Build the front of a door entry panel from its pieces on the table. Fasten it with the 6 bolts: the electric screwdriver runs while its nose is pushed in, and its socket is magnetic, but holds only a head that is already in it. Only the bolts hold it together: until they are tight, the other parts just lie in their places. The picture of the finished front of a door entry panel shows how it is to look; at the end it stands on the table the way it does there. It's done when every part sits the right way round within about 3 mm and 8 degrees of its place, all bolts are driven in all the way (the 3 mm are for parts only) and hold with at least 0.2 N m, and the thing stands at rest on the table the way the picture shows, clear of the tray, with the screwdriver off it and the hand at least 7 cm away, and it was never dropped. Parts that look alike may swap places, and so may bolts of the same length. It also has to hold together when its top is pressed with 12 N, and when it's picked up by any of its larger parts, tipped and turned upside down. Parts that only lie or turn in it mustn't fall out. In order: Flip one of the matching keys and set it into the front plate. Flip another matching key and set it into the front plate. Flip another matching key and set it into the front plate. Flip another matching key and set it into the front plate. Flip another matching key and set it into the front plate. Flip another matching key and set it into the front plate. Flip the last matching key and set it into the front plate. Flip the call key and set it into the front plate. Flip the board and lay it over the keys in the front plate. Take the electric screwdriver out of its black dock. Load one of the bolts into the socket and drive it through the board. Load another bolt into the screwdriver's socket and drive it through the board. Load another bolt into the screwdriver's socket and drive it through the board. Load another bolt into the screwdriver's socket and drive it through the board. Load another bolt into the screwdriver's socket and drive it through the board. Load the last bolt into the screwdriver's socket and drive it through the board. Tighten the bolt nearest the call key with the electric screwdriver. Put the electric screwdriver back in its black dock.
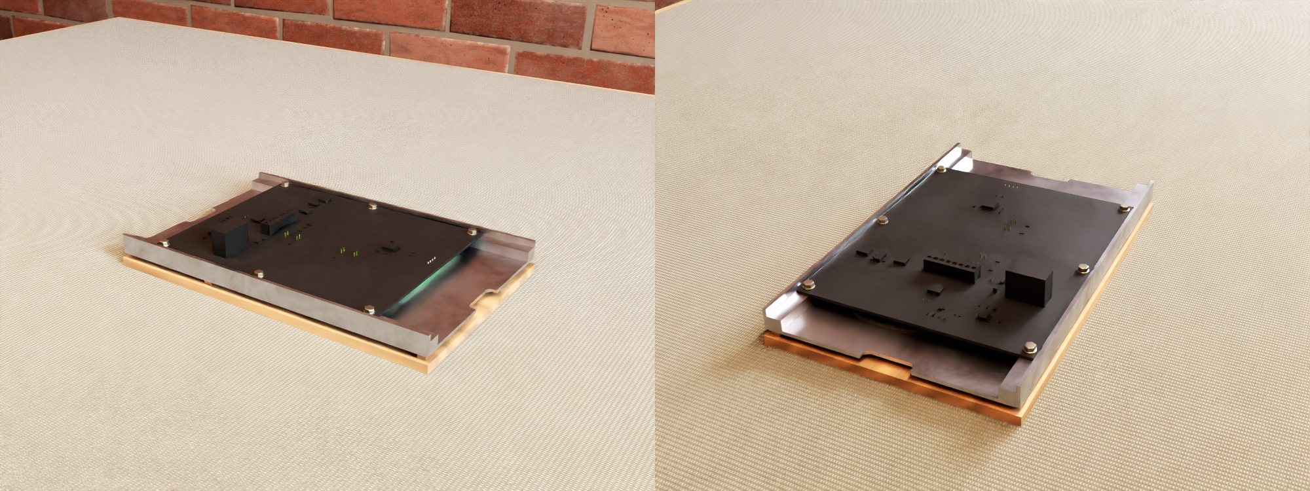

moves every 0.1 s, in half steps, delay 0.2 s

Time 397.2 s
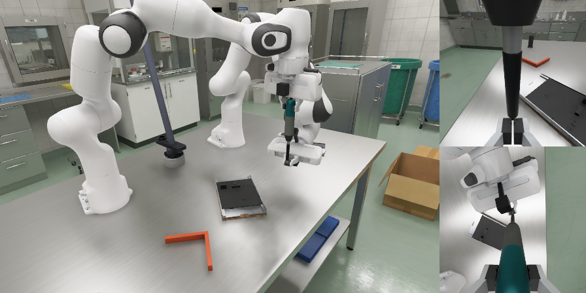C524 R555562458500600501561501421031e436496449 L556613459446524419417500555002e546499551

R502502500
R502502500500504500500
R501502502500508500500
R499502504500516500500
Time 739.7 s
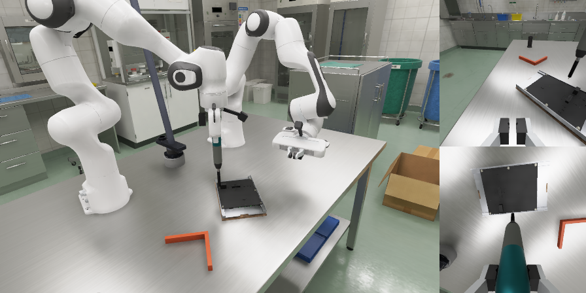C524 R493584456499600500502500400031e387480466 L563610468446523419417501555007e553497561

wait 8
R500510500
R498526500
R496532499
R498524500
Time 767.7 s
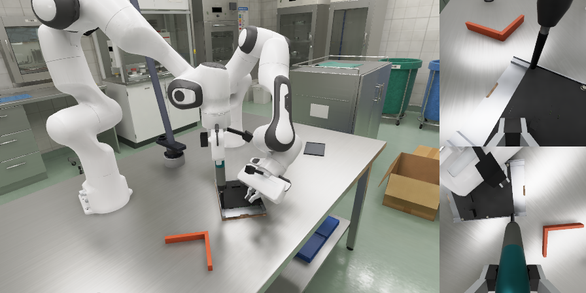C524 R495594436499600500502500400031e398480459 L519637441434557451440500580000e545514532

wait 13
R498502500
R500492500
R502478500
R500462500
R502448499500500500500
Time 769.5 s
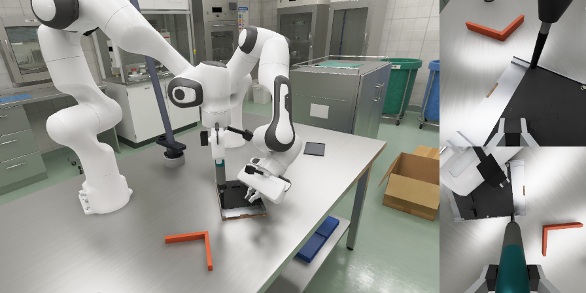C524 R495593436499600500502500400031e397480459 L519637441434557451440500580000e545514532

R502448499
R502460500
R500470500
R500484500
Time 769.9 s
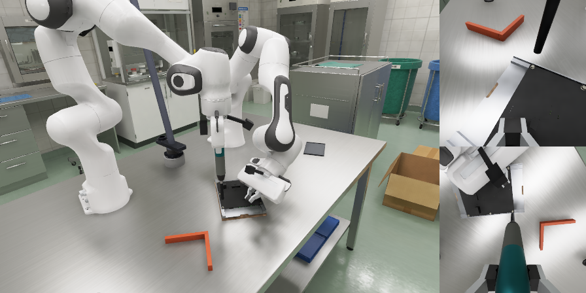C524 R496583436499600500502500400031e392480461 L519637441434557451440500580000e545514532

R500492500
hold
hold
hold
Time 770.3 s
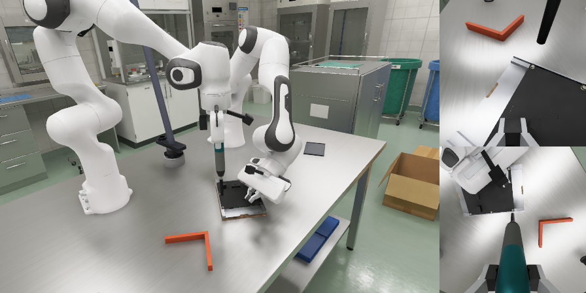C524 R495580436499600500502500400031e391480462 L519637441434557451440500580000e545514532

hold
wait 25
R500490500 L505496505
R497468495 L516474512
R489446485 L530448522500500500540
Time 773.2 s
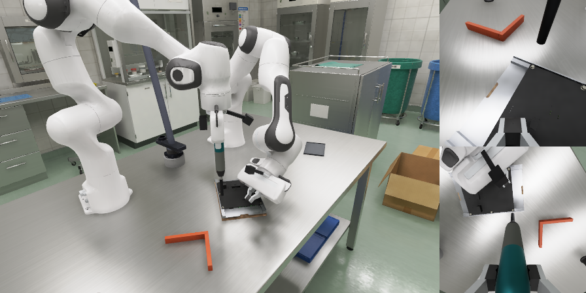C524 R495580436499600500502500400031e391480462 L519637441434557451440500580000e545514532

R474434463500496500500 L543430535500500500540
R458440443500492500500 L550424547500500500540
R448460426500490500500 L553424554500502500540
R442480416500486500500 L548432555500502500540
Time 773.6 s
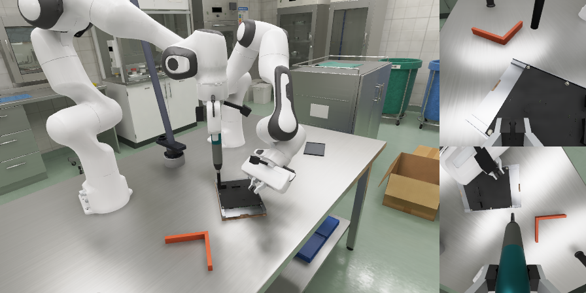C524 R493571432499600500504500400031e385480464 L525628446434557451440500580012e544506539

R441494412500484502500 L542442549502502500539
R443496412500486500500 L531454541
R441500414500486500500 L520468528
R441500414500486500500 L510482517500500502500
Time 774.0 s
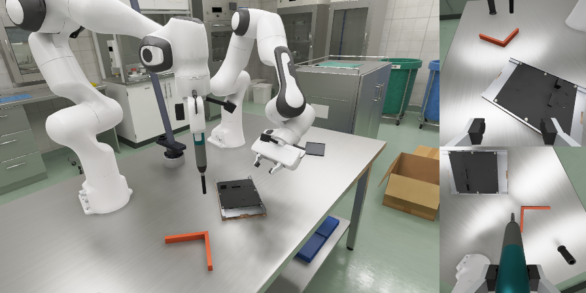C524 R481565415500600500515500401031e377481466 L535614457435558451440501580069e539494552

R444502416498486501500
R444500416498484501500
R443498414500484500500
R441496412500486500500 L500498500
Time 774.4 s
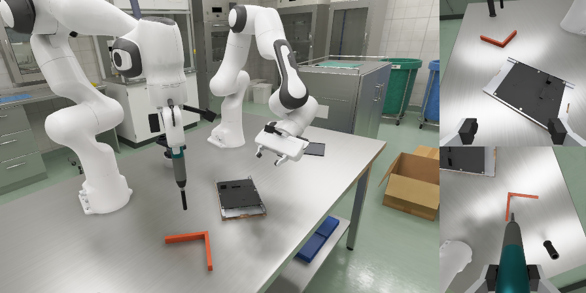C524 R468566396500600500526500403031e375481464 L538609461434557451440500580080e537491556

R440496409498486500500
R441494412498486500500
R443498414500486502500
R445500414500486502500
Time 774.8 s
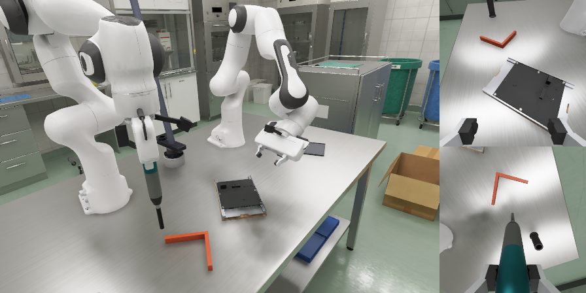C524 R456565378500600500537500407031e376481461 L538609461434557451440500580080e537491556

R445502414500486500500
R445500414498486500500
R444498416498486500500
R447500421498486500500
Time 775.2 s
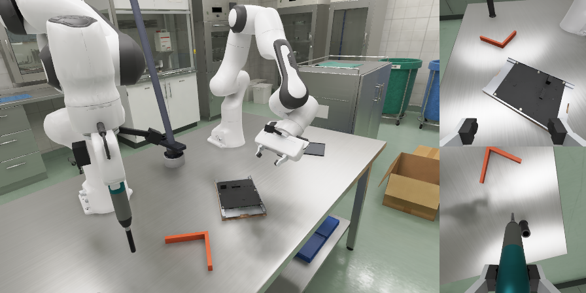C524 R443566359500600500548500412031e380480455 L538609461434557451440500580080e537491556

R453504431500488500500
R465508448500490502500
R482512473
R494512490498498500500
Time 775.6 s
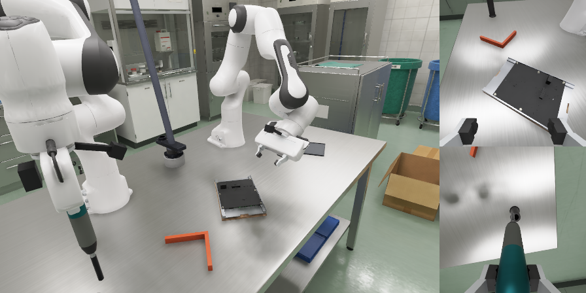C524 R432566342500600500557500418031e385480448 L538609461434557451440500580080e537491556

R500508500
hold
hold
hold
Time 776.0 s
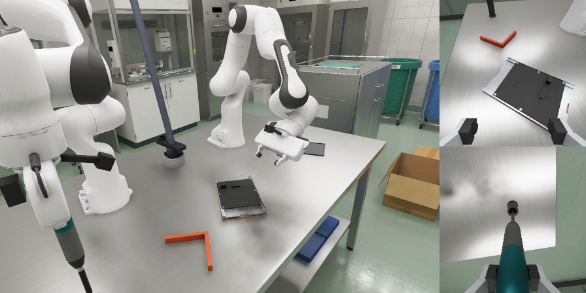C524 R429569338500600499559499419031e387481446 L538609461434557451440500580080e537491556

hold
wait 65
R500506500
R500528500
R500548500
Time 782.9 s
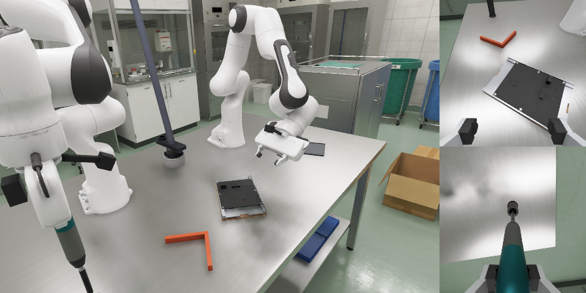C524 R429569339500600499559499419031e387481446 L538609461434557451440500580080e537491556

R500556500
R500554500
R500552500
R500550500
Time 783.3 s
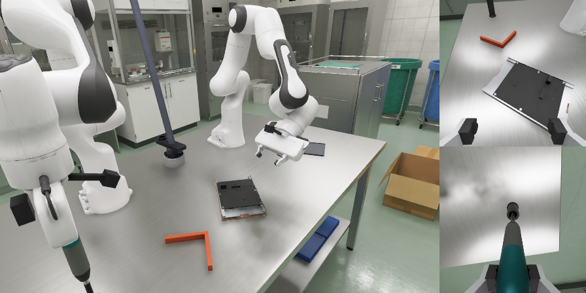C524 R429579339500600499559499419031e390481443 L538609461434557451440500580080e537491556

R500546500
R500540500
R500532500
R500526500
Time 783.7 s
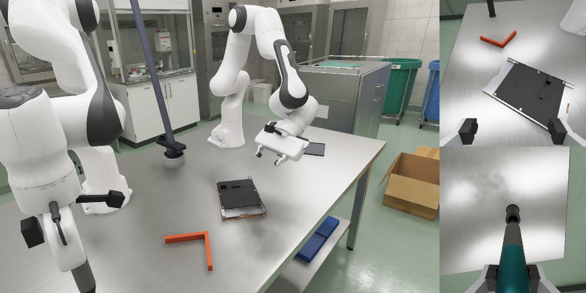C524 R429590338500600499559499419031e394482439 L538609461434557451440500580080e537491556

R500520500
R500516500
R500512500
R500508500
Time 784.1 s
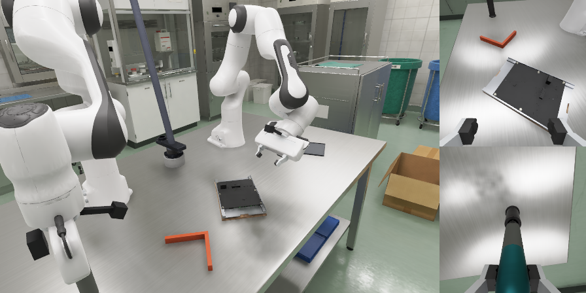C524 R430595338500600499559499419031e398483436 L538609461434557451440500580080e537491556

hold
hold
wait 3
R498504500500500502521
hold
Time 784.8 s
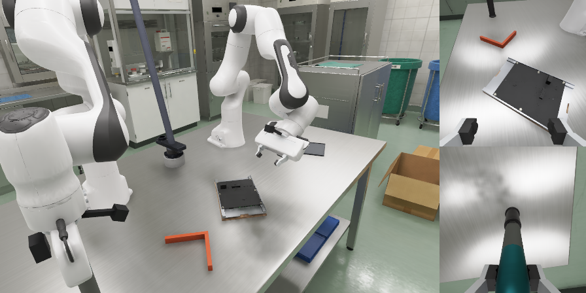C524 R430597339501600499559499419031e399484435 L538609461434557451440500580080e537491556

R498502500
hold
hold
hold
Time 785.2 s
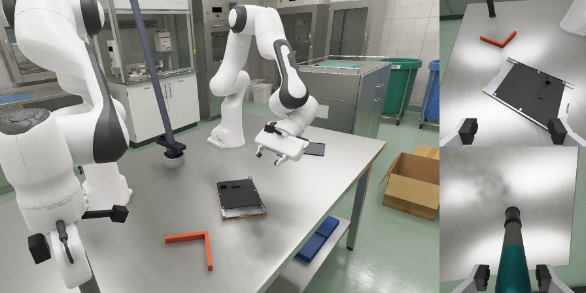C524 R430597338500600499559499419052e399484435 L538609461434557451440500580080e537491556

R500492500
R500472500
R500452500
R500440500
R500434500500500500528
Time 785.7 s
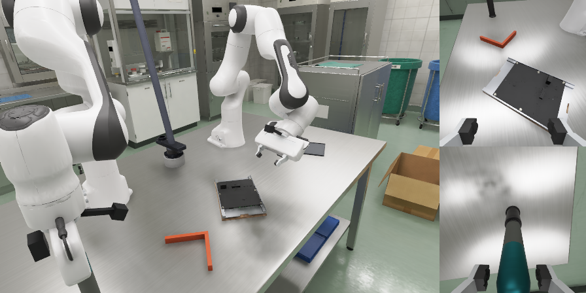C524 R429595338500600499559499419052e397483436 L538609461434557451440500580080e537491556

R502424500
R502422500
R500428500
R500442500
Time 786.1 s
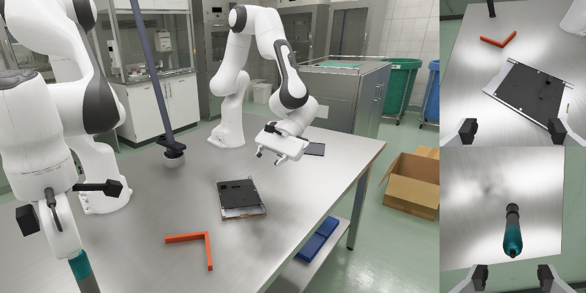C524 R430581339500600499559499419063e391481442 L538609461434557451440500580080e537491556

R500460500
R500478500
hold
hold
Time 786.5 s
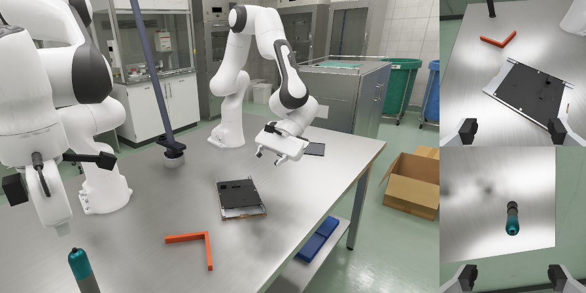C524 R430568339500600499559499419080e387481446 L538609461434557451440500580080e537491556

hold
hold
hold
hold
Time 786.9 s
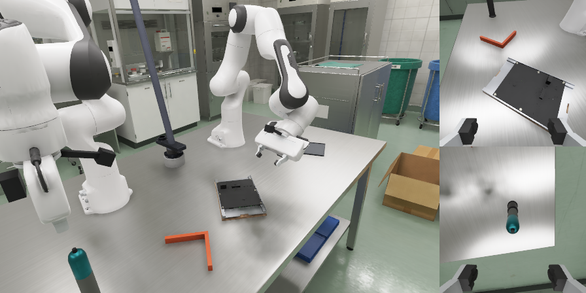C524 R430567339500600499559499419080e387481446 L538609461434557451440500580080e537491556

hold
hold
hold
hold
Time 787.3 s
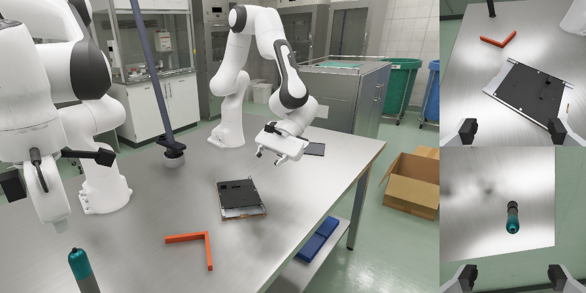C524 R430567339500600499559499419080e387481446 L538609461434557451440500580080e537491556

hold
hold
hold
hold
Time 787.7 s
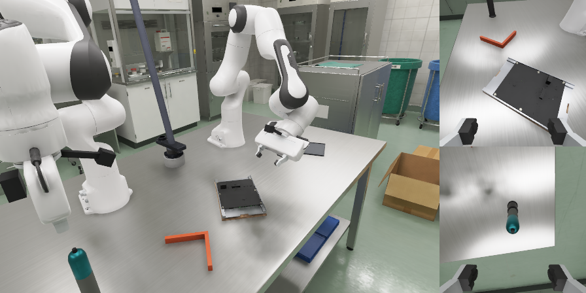C524 R430567339500600499559499419080e387481446 L538609461434557451440500580080e537491556

done
